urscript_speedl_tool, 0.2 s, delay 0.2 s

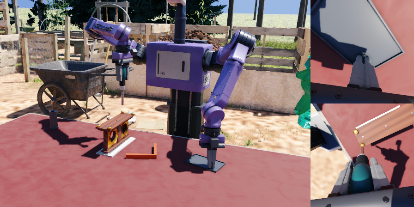R -150 287 1448, 0 100 0, -60 0 -80, 35. L 242 574 1134, 1 98 -17, 100 0 6, 3. Base. Camera 593, 1 27 96, 100 -2 0

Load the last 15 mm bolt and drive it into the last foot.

speedl(in_tool([0.000, 0.000, 0.000, 0.00, 0.00, 0.00]), a=5) # right
rq_move(188) # right
speedl(in_tool([-0.001, 0.000, 0.012, 0.00, 0.04, 0.00]), a=5) # left
rq_move(237) # left
set_base([0.000, 0.000, 0.00])
